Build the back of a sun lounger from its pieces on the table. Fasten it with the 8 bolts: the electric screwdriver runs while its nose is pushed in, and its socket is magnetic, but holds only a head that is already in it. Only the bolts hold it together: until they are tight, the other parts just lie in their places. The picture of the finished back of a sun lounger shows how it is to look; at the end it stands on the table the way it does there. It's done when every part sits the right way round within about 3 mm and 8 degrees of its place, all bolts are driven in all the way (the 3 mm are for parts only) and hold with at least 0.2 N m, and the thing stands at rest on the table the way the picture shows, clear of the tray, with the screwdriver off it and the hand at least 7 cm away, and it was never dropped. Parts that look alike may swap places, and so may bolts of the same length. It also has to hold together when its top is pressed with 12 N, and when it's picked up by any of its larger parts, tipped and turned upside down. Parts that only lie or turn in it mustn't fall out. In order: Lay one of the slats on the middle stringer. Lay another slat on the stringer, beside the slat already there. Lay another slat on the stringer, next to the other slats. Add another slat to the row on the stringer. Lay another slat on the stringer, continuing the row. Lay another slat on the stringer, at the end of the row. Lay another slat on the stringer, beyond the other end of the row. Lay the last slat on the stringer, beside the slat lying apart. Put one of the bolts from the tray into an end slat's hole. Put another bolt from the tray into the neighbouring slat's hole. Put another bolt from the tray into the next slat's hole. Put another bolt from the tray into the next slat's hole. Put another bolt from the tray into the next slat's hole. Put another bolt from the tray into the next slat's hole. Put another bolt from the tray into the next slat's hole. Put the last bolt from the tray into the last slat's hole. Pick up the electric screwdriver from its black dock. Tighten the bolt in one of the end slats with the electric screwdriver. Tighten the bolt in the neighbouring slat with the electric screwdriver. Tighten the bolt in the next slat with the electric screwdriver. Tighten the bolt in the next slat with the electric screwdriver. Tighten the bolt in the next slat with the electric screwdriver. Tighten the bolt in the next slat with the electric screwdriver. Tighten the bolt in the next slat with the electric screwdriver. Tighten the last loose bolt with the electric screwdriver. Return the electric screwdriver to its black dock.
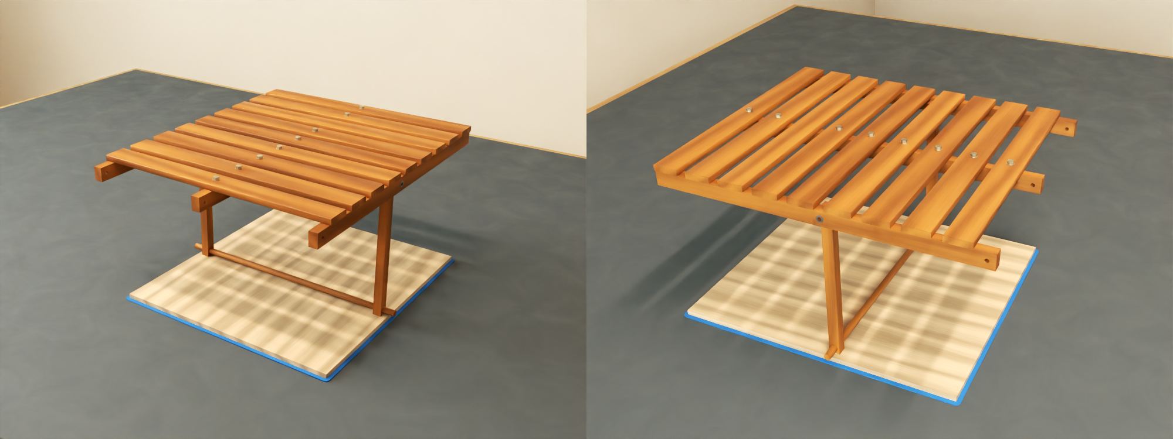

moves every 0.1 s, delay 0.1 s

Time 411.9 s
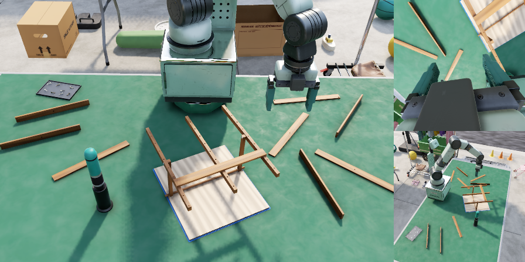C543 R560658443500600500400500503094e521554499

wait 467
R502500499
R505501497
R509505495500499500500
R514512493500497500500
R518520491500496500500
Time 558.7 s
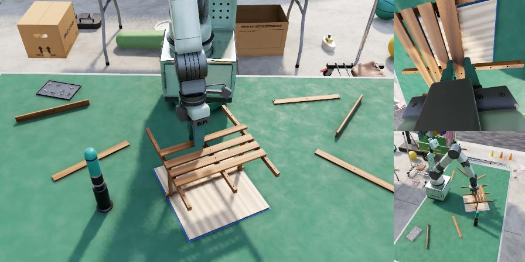C543 R499683436506599486459515590023e486557488

R500503500
R500503500
R500502500500500500515
R500501501500500500507
hold
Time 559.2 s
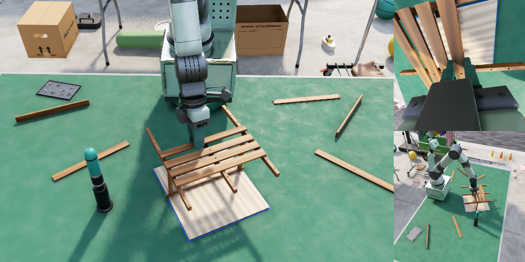C543 R499684436506599486459516590037e487557487

hold
hold
hold
hold
hold
hold
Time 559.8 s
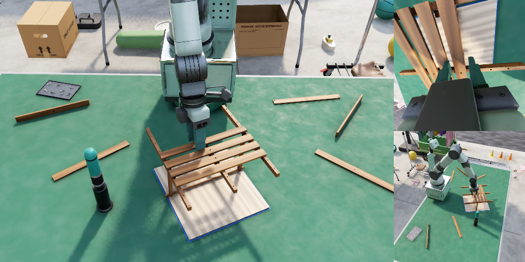C543 R499684436506599486459516590030e487557487

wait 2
R501500499
hold
R501500498
hold
R501500498
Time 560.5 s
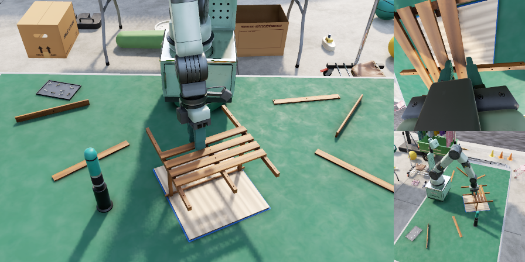C543 R499684435506599486459516590030e487558487

R501500498
R501500497
Re496501499
R501500498
hold
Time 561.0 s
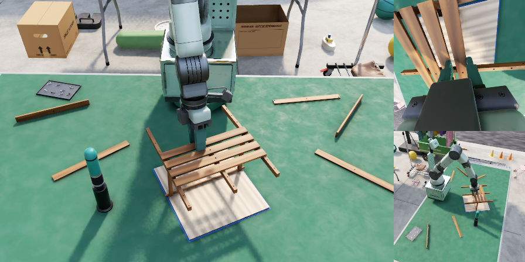C543 R500684434506599486459515590030e486558486

R501500499
R500501501
hold
hold
hold
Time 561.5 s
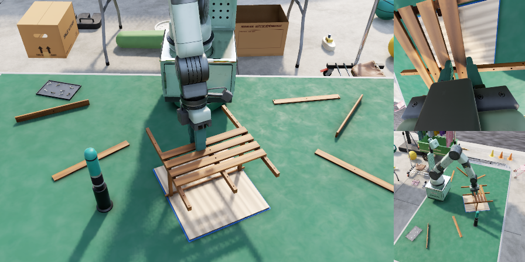C543 R500684435506599486459516590030e486558486

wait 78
R500499500
R501495500
R503491500
R508484502
R514479505500499500500
R525476509500497500500
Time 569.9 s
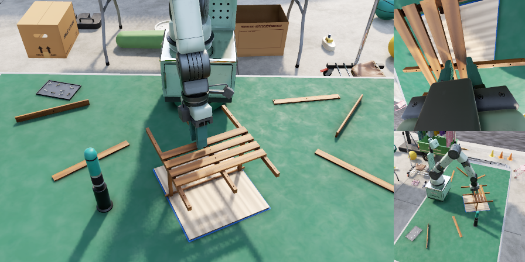C543 R501681435506599486459516590030e487556489

R534479512501496500508
R543487514502496501500
R547497516502496501500
R551505519501495501500
R550509519501495500500
